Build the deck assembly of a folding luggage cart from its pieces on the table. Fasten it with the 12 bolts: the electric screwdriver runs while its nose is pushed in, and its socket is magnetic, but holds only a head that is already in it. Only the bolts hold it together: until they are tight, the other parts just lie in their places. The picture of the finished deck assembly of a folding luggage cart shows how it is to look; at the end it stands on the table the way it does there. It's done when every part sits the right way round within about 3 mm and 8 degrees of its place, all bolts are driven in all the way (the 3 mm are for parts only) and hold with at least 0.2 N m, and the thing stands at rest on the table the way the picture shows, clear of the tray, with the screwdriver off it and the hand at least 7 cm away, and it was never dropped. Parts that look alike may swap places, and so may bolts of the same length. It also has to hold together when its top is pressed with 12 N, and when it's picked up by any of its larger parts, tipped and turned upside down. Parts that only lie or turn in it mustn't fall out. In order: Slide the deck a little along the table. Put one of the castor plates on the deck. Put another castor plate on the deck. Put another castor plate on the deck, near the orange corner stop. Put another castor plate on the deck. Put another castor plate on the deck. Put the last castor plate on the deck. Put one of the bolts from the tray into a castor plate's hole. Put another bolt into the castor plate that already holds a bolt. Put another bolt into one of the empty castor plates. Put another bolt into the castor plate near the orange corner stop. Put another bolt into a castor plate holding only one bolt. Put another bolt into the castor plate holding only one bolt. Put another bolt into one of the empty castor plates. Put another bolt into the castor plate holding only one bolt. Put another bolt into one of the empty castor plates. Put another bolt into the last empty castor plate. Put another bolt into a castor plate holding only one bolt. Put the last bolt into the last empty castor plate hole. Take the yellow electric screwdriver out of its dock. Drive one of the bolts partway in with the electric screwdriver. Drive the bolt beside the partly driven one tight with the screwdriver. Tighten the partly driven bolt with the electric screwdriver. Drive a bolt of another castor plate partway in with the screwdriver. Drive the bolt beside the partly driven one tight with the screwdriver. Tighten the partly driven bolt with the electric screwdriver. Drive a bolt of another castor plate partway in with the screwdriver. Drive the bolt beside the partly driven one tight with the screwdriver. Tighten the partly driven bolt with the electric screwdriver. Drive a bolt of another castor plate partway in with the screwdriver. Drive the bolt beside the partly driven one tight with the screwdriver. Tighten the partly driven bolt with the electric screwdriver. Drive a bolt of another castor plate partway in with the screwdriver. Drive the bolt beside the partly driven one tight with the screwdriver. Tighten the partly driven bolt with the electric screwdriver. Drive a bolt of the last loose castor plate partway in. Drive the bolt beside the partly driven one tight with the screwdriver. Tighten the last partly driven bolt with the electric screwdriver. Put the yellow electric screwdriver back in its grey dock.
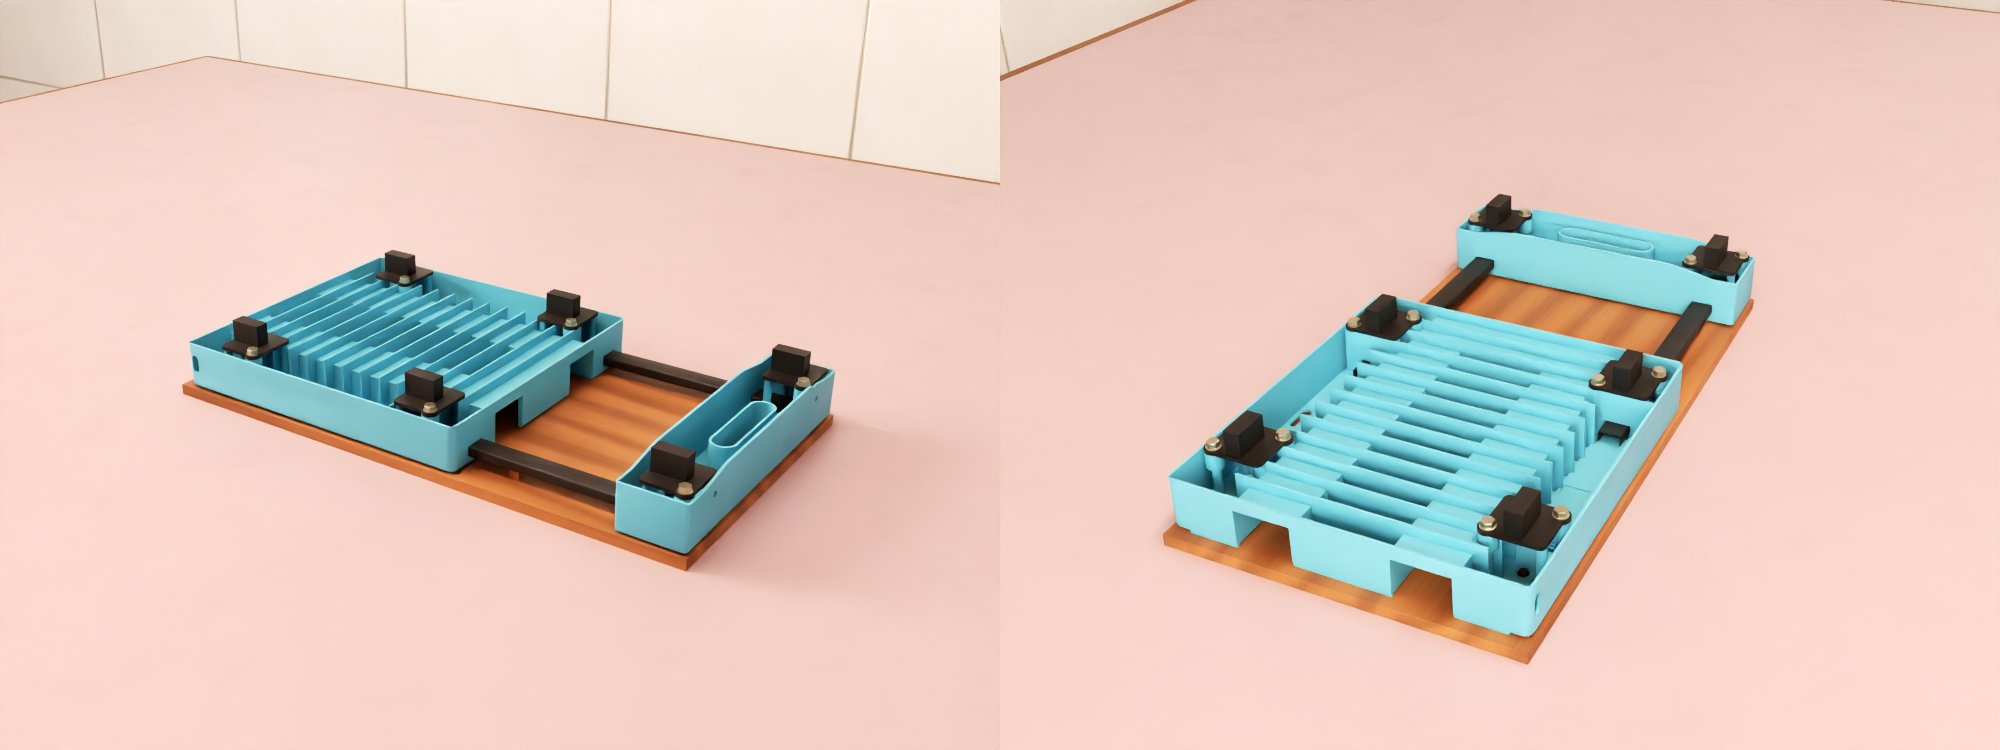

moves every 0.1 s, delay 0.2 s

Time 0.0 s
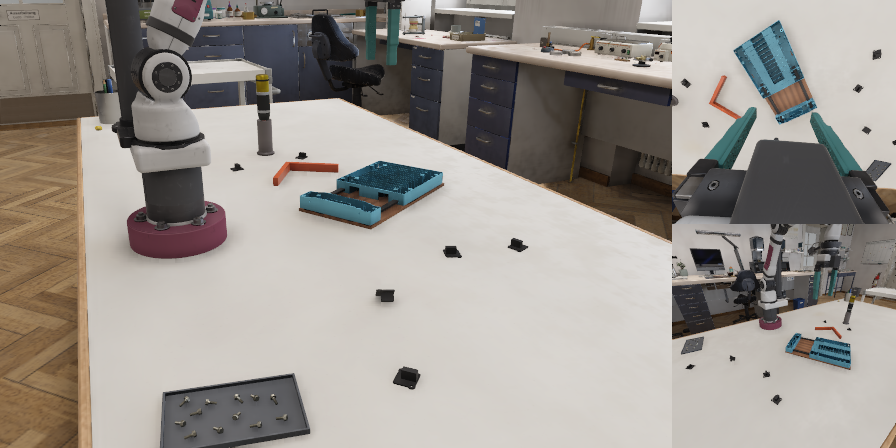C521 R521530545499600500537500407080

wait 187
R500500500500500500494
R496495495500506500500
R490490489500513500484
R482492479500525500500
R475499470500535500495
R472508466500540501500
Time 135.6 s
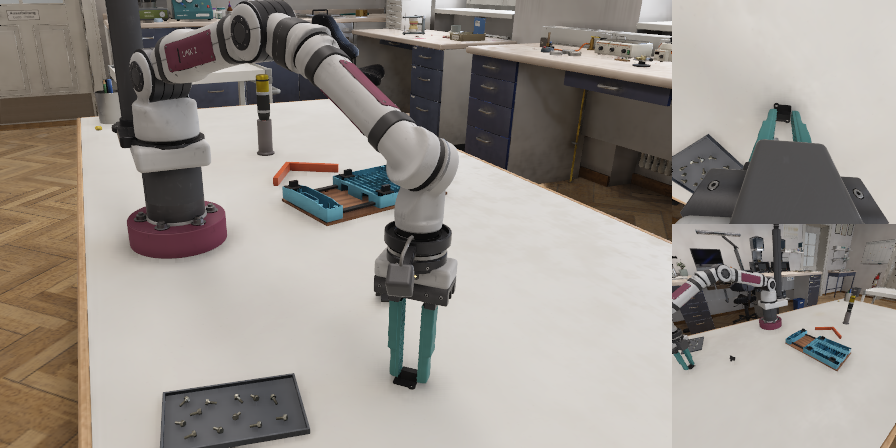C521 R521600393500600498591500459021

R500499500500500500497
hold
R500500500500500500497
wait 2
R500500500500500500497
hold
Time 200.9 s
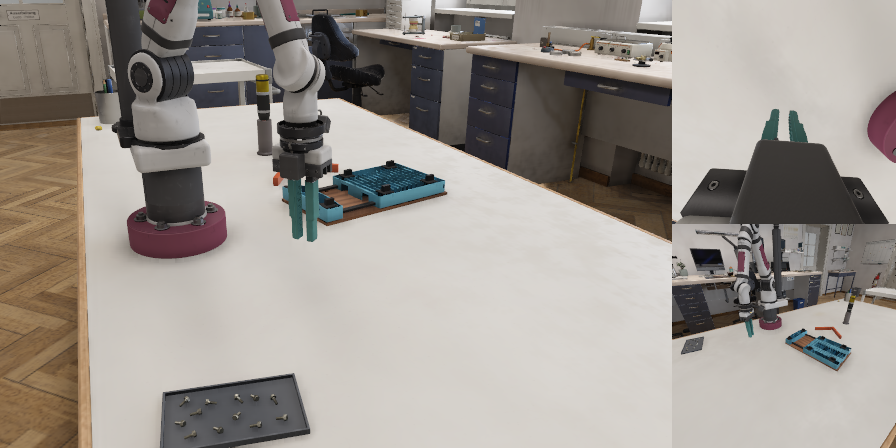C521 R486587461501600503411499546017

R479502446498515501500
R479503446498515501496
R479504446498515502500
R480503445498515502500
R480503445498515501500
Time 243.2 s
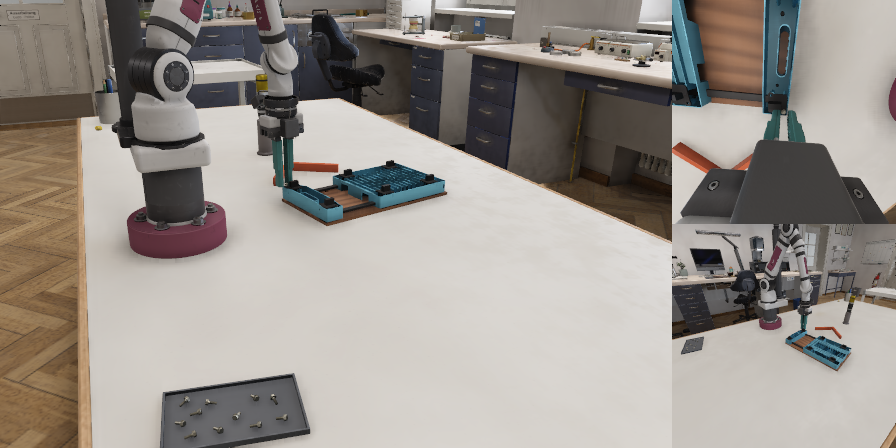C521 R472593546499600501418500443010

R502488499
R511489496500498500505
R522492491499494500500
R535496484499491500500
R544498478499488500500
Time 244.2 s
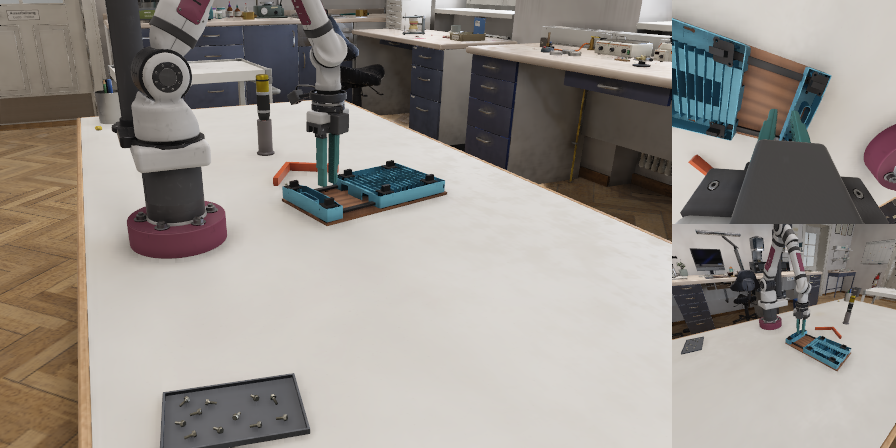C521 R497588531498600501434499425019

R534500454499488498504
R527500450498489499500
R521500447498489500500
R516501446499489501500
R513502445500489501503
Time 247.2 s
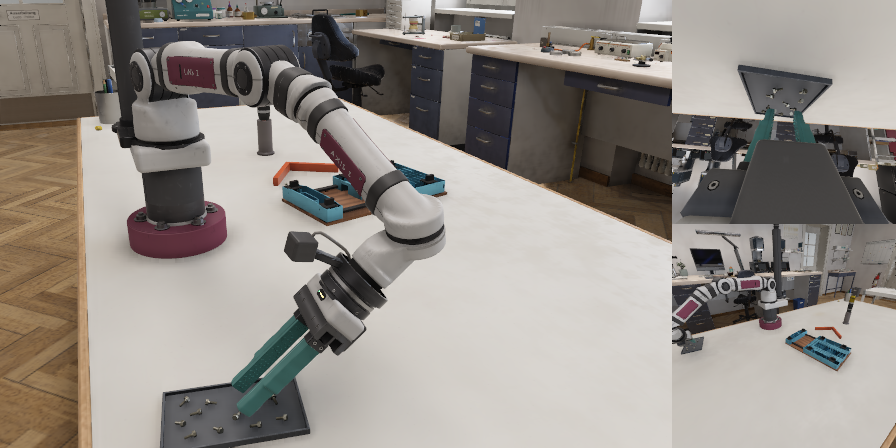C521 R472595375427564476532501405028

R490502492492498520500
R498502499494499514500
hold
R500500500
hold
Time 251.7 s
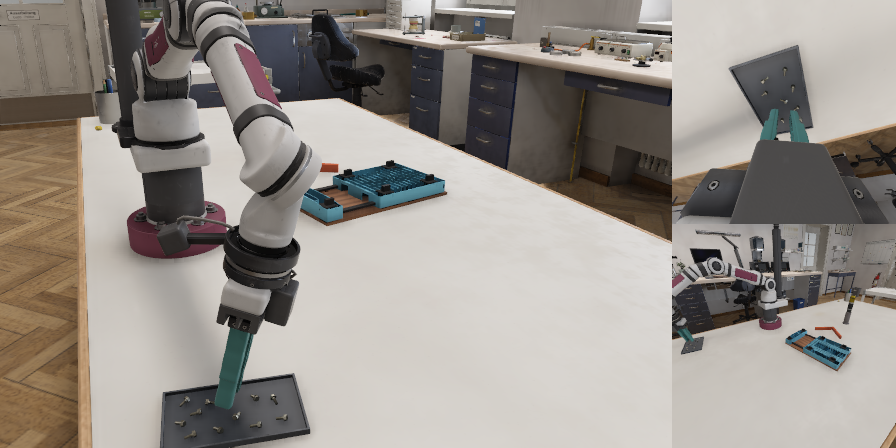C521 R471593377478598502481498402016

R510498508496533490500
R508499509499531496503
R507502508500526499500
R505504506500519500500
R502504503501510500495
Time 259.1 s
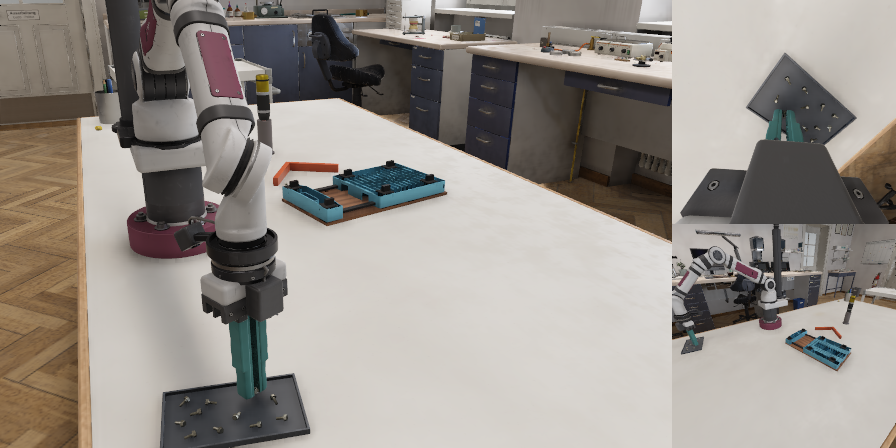C521 R476598384499600500435499424006

R498500498500458501500
R498500499500458501500
R498500499500459500500
R498500498500461500500
R499503498500469500500
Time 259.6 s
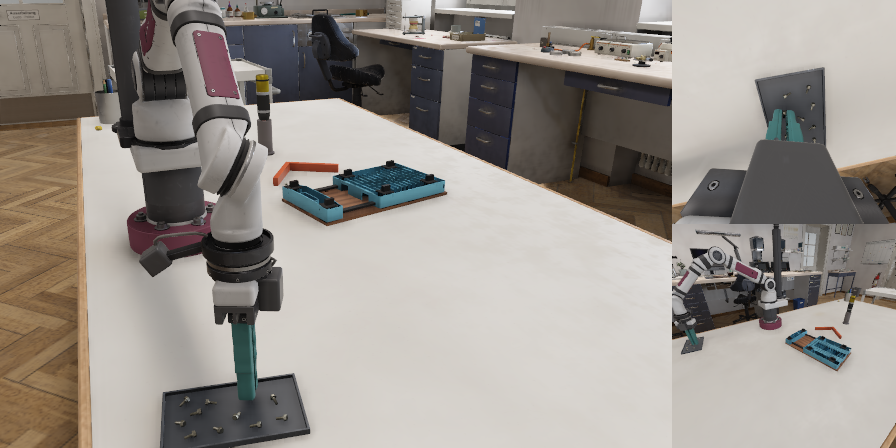C521 R475598383499600499497499400006

R500507499500483500500
R500508500500494500500
R500505500
hold
hold
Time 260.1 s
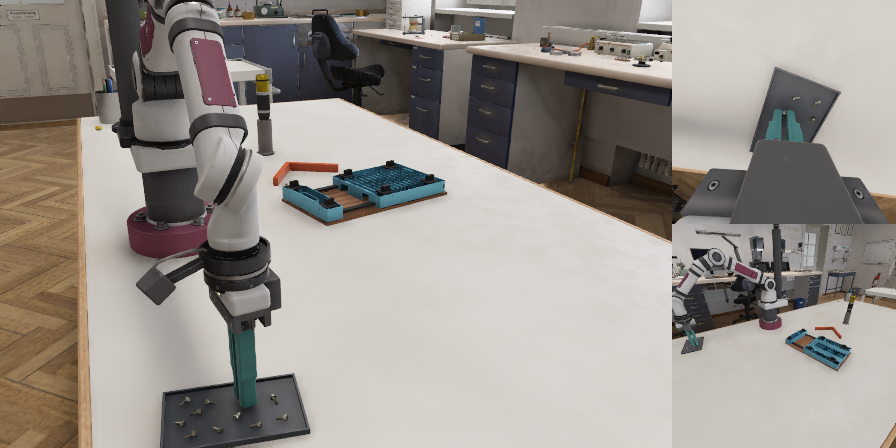C521 R475600383499600499547499412006

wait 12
R500500500500499500500
hold
hold
hold
hold
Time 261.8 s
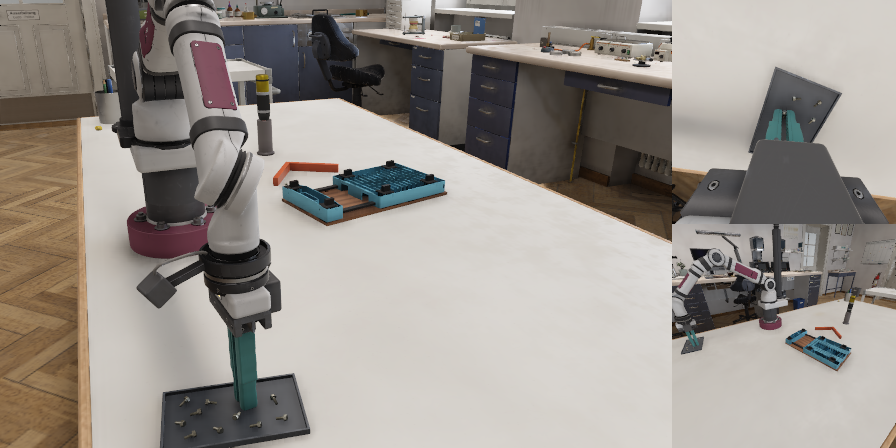C521 R475601383499600499548499412006

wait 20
R500500500500500500507
hold
hold
hold
hold
R500497500
R500493500499500501504
R500492500496500508500
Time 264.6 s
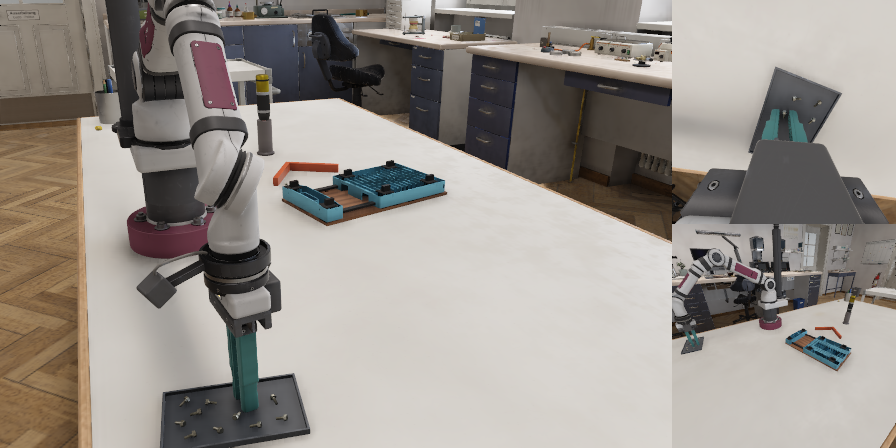C521 R475600383499600499548499412013

R500493500492500515506
R500495500488500523500
R500497500485501528504
R501497500482500532500
R502496500480500535500
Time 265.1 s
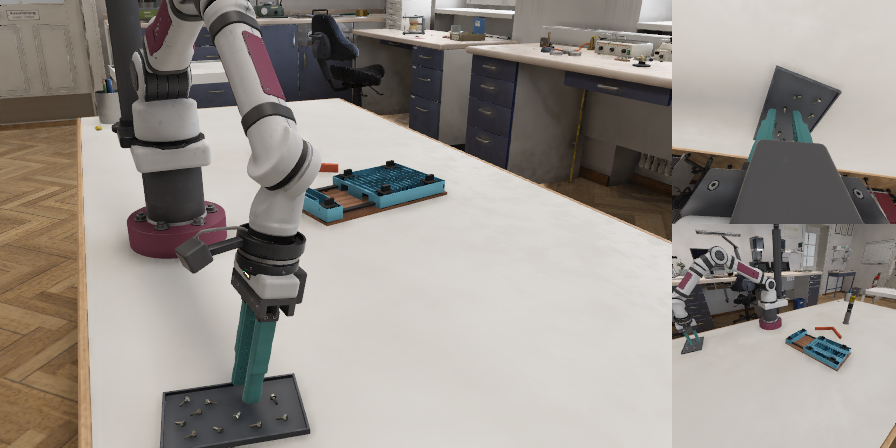C521 R474597383475596486548500412027

R504496500480500536500
R504496501481500534500
R503499501483500529500
R501501501486500523500
R500502501492500514500
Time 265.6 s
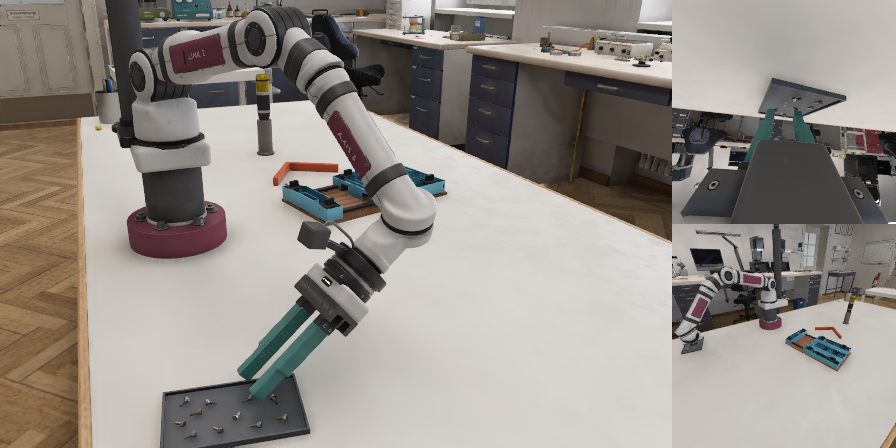C521 R476595383428557461548500412027

hold
hold
hold
hold
hold
hold
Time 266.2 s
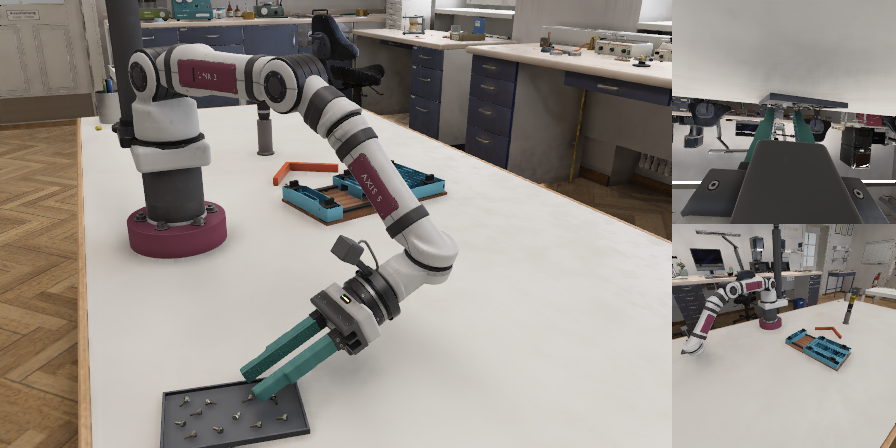C521 R476596383419540456548500412027

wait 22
R500500500500500500495
R498503499500499500500
R496506498500497500500
R497507498500497500495
R499506499500499500495
R500505499500500500496
hold
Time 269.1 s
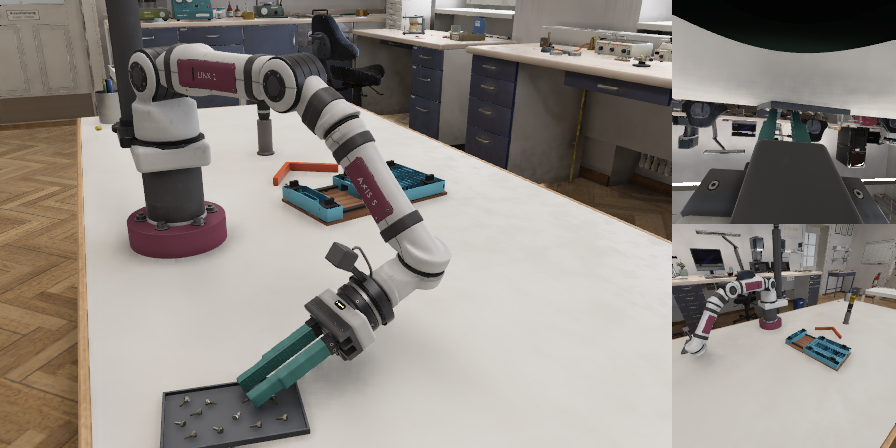C521 R475598383421540454550500414017

hold
R499502500500500500495
hold
R500502500500500500497
hold
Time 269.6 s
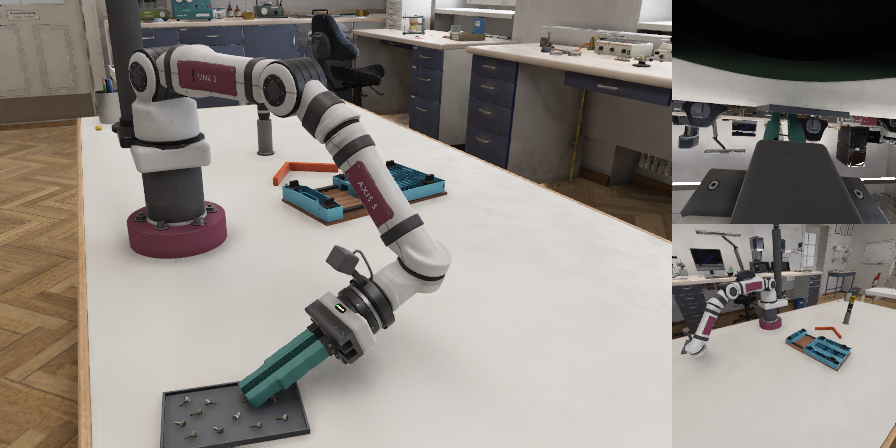C521 R475598383420539454550500413011

R500502500501500499497
hold
hold
hold
hold
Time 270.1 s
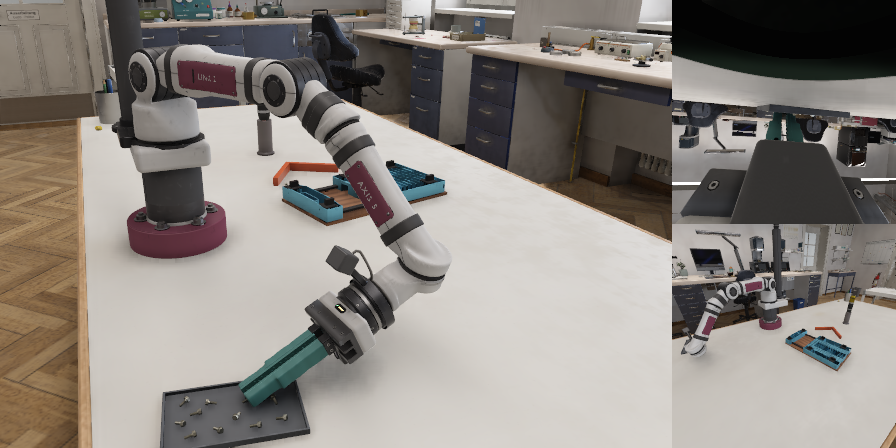C521 R475598383420539454550500413006

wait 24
R500500500
R500496500
R501491502501499497500
R502490507505498492500
R503490518508496488500
R504492535507494489500
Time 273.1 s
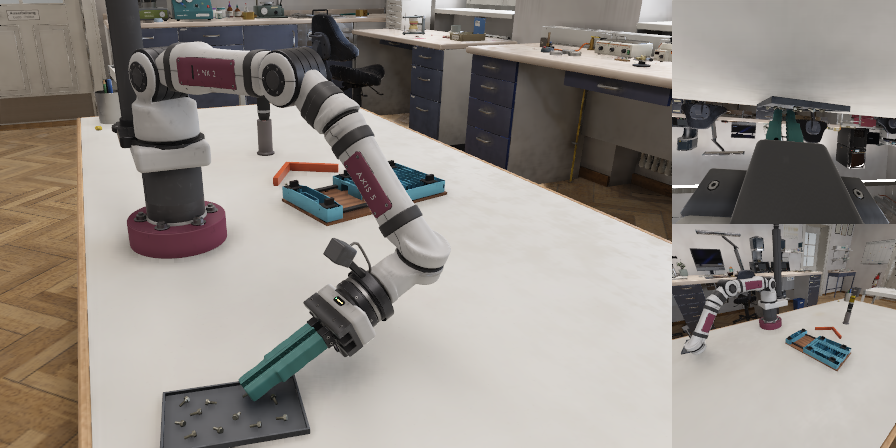C521 R475596383422542454551499414006

R504494549506491491500
R504495555506490493500
R504495556507490493500
R504496556507491493500
R504496555508491494500
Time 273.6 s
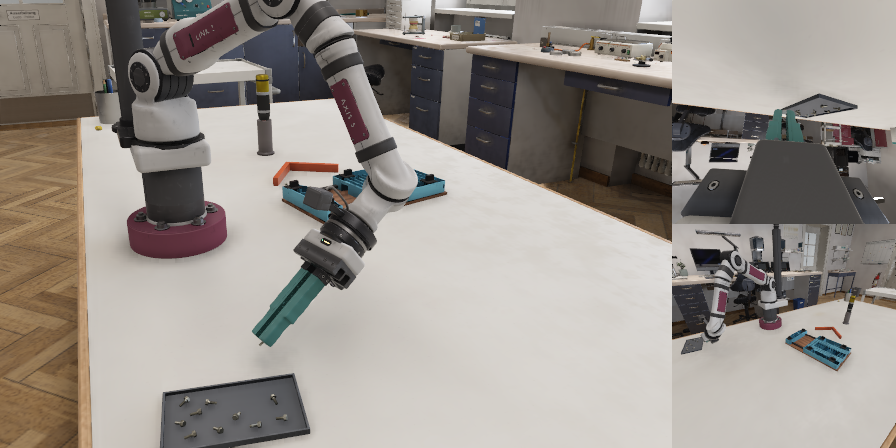C521 R477592404439560449564499423006

R504495555508490494500
R504495555508490494500
R504496556508489494500
R505497556509488495500
R505497556510487495500
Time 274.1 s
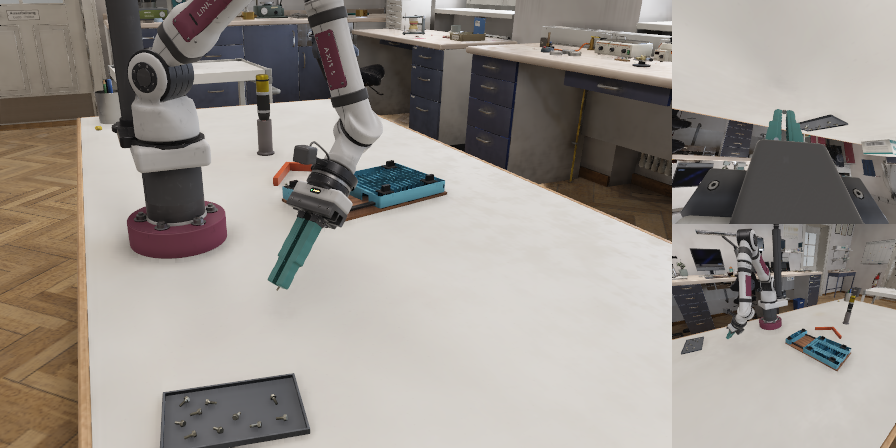C521 R480590433457573446577498437006

R506497556510486495500
R506498557510485496500
R506499558511484496500
R505499558512484497500
R505499557512483498500
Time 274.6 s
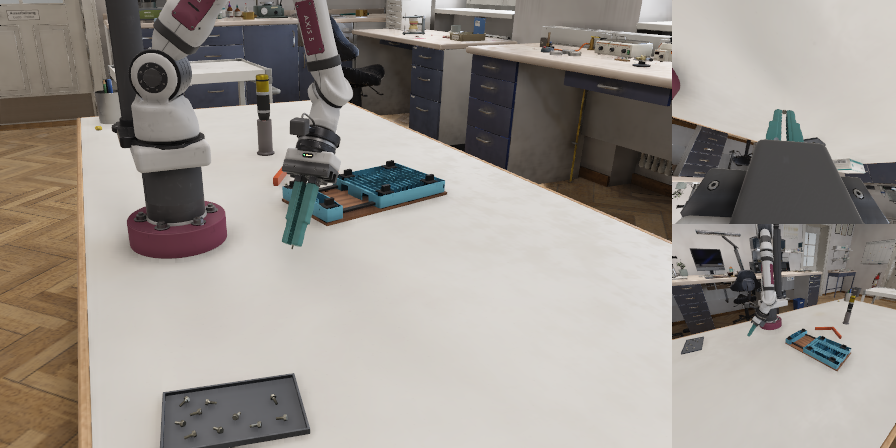C521 R483588463478583449591498459006

R505500558513481498500
R505500559513480499500
R505500559513479500500
R505501560514478500500
R504501560514478501500
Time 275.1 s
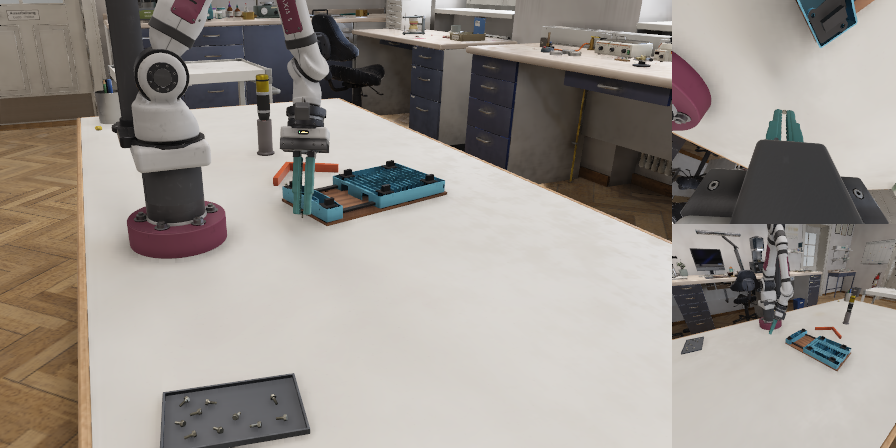C521 R485587493497592462600499491006

R504501560513478502500
R504501561513477503500
R503501561513477504500
R502500560513477505500
R501500555512479506500
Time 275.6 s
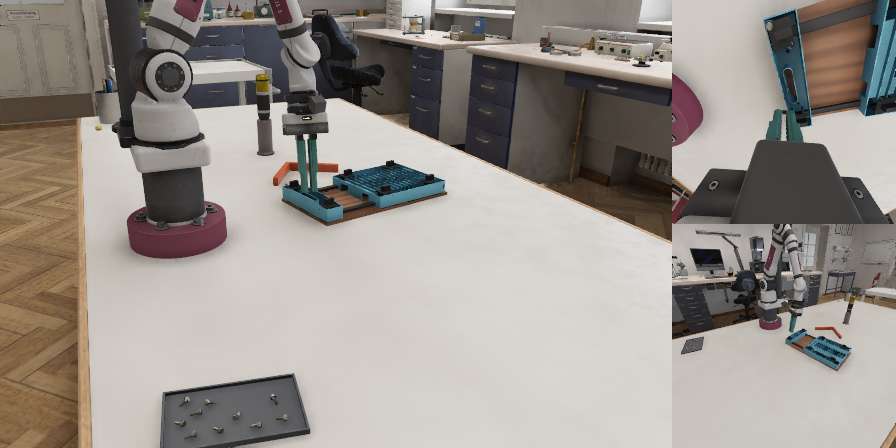C521 R487588524506598483595499531006

R501501544509484505500
R501503529507489503500
R501502514504494502500
hold
R500500501
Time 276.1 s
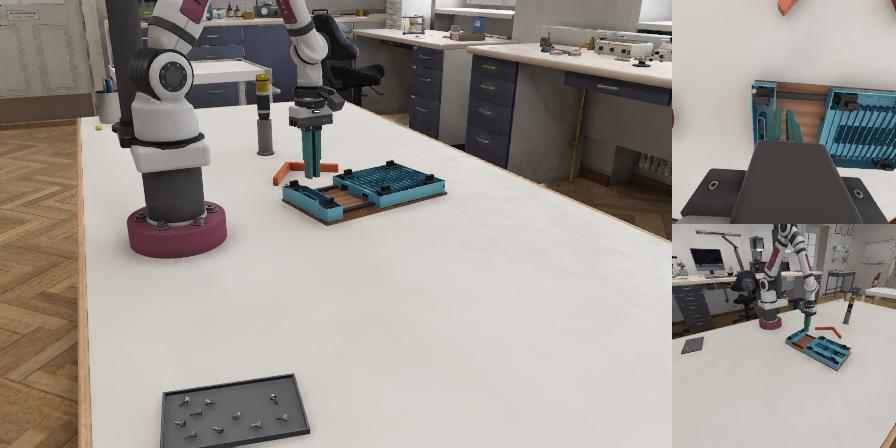C521 R488588546502600498583499556006

hold
hold
hold
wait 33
R498500499
R493501495
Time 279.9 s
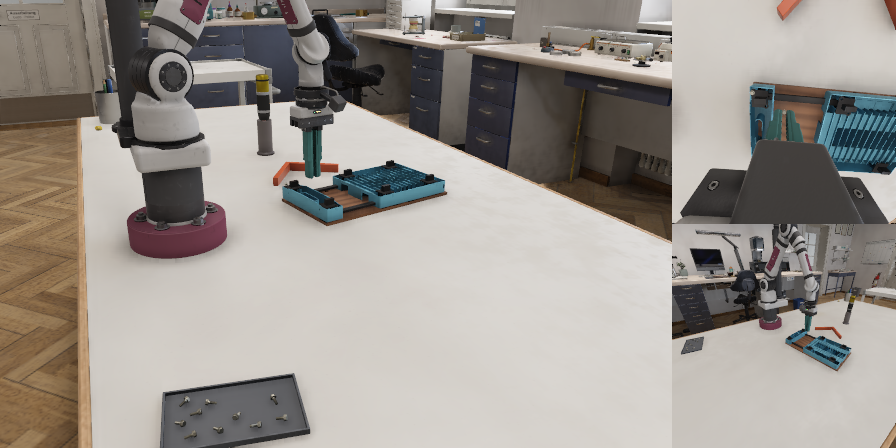C521 R488588546501600499582499557006

R488502491
R486503490
R488503492
R493503495
R497503498
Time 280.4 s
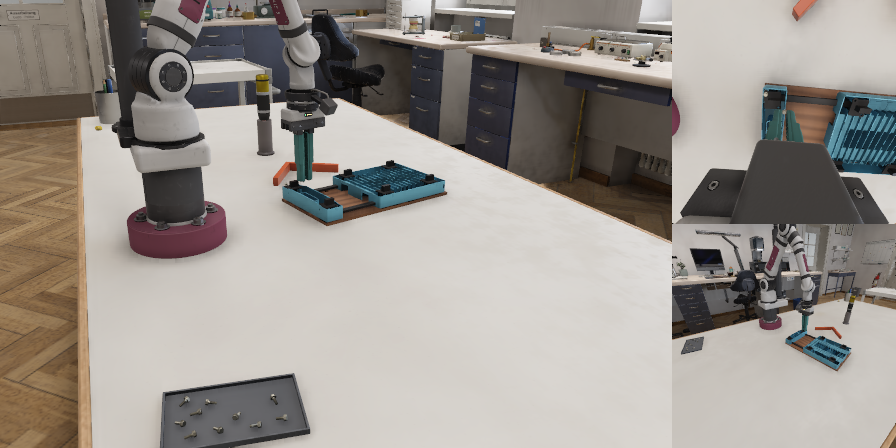C521 R483589543502600499582499557006

hold
hold
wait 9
R500501500
hold
R500502500
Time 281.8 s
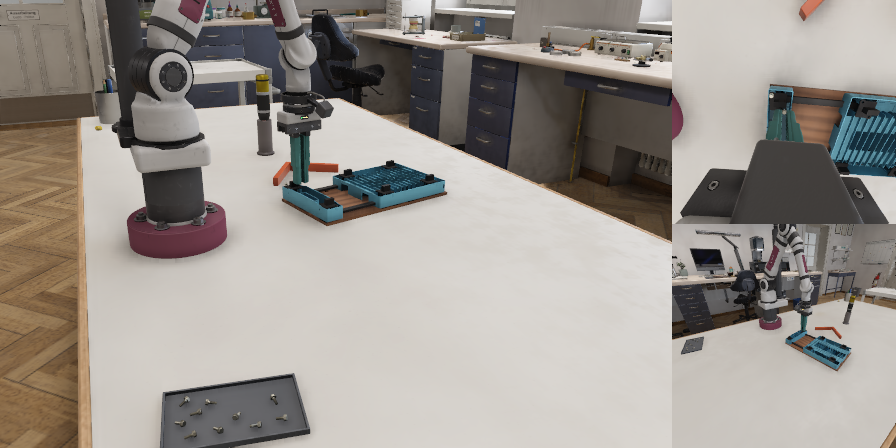C521 R482590542501600499582499557006

hold
R500501500
R500501500
hold
R500501500
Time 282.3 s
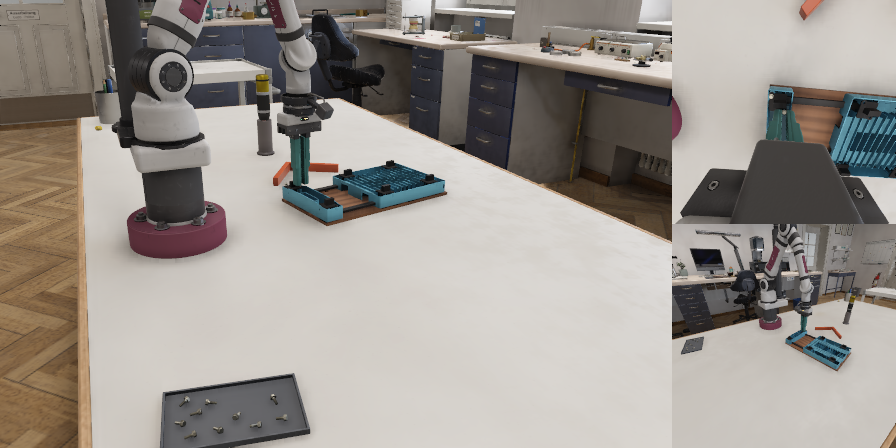C521 R482591542501600499582499557006

hold
R500501500
hold
R500501499
hold
hold
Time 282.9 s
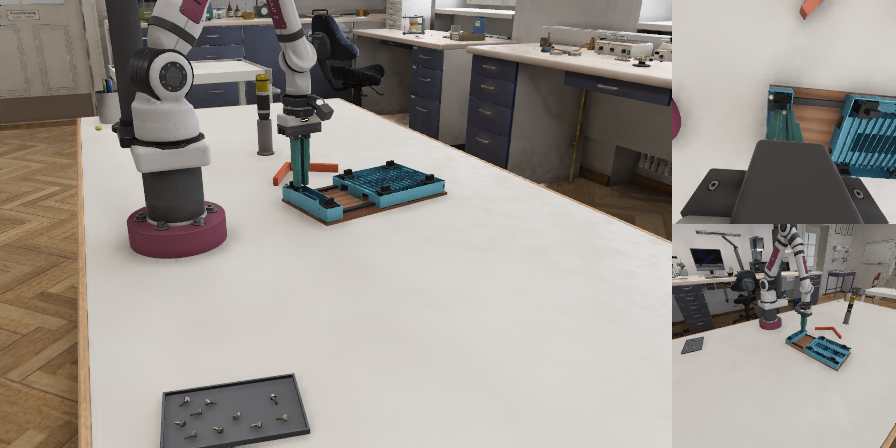C521 R482591542501600499582499557006

hold
hold
hold
hold
hold
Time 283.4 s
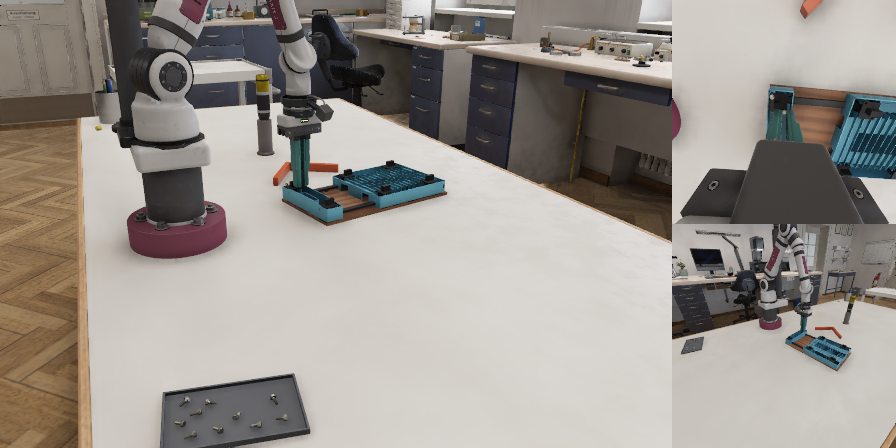C521 R482592542501600499582499557006

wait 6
R499501500
R499502500
R499503500
R499503500
R499503500
hold
hold
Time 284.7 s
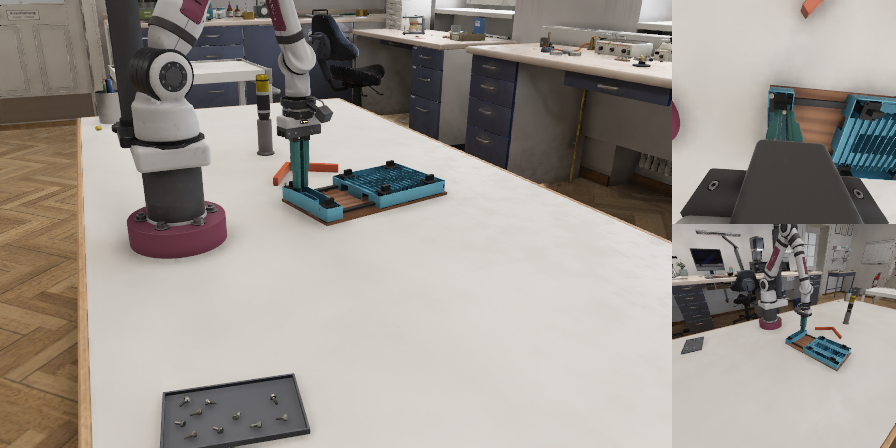C521 R482592542502600499582499557006

hold
hold
hold
hold
hold
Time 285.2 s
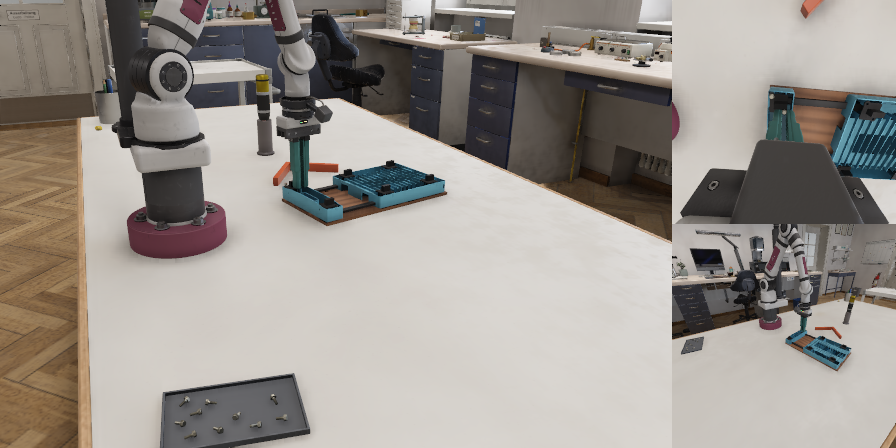C521 R482592542502600499582499557006

hold
hold
hold
hold
hold
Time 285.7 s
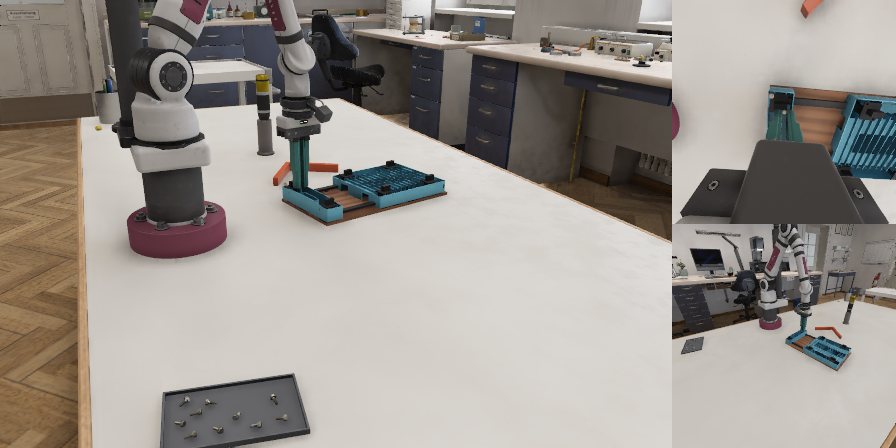C521 R482592542502600499582499557006

R499502500
R500500500
R500500500500500501504
hold
hold
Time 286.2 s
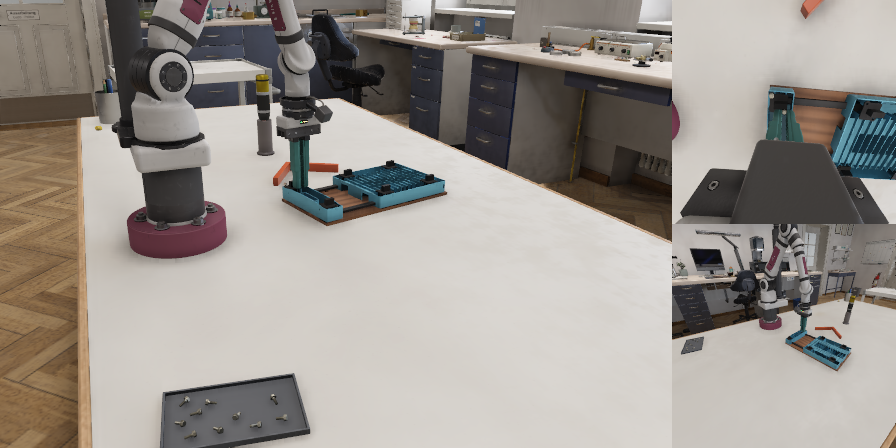C521 R482592542502600499582499557006

hold
R500497500
R500491500
R500489497499505499500
R500491490498513499500
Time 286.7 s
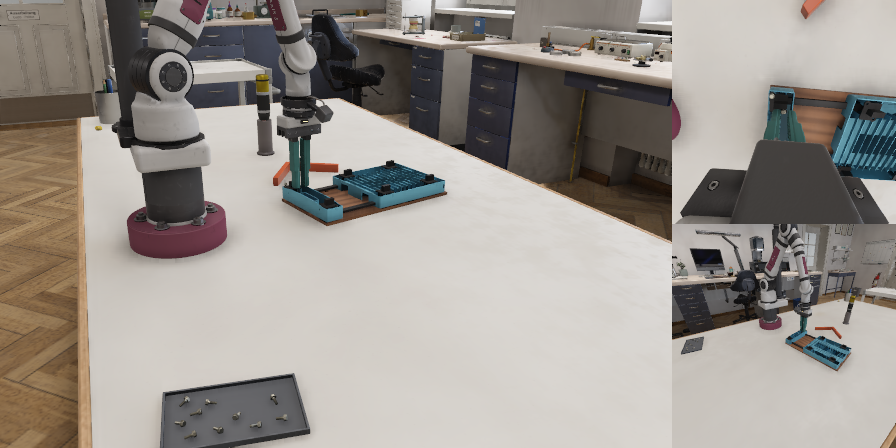C521 R482592542501600499582500557010

R500495481497524499503
R500498474495533498500
R500500470493538498504
R499500467493541499500
R499499466493542500500
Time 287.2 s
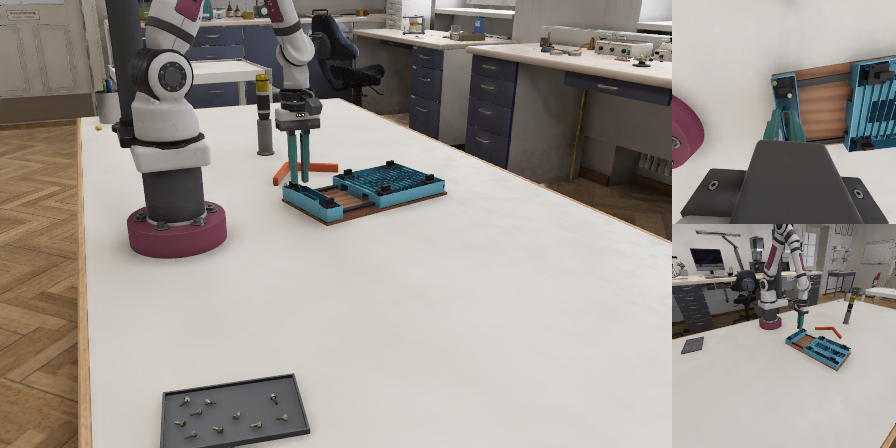C521 R482588535502600495596500529013

R498499466492542501500
R498500467492542503503
R497500468493542504500
R496500468493542504500
R496499469494542505500
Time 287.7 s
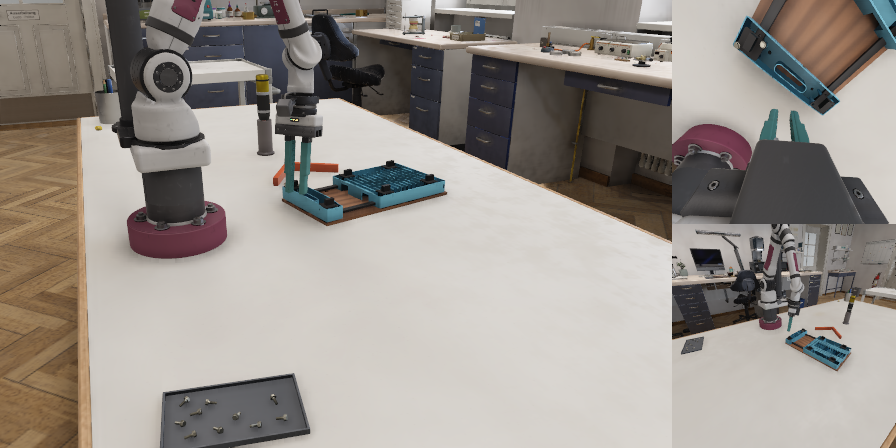C521 R481588517492598484590500456017

R496499469495542506503
R497500470495542506500
R497501470496542507500
R497500471497541507500
R497499472499541507503
